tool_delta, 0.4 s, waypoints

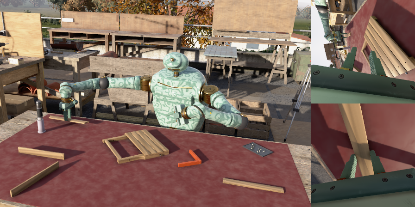R -581 783 1874, 0 100 0, -29 0 -96, 34. L 92 639 1561, -71 47 52, 26 87 -43, 32. Base. Camera 826, 1 33 94, 100 -3 0

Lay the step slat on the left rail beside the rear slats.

R558521477501501510490 L500500500 B500500500
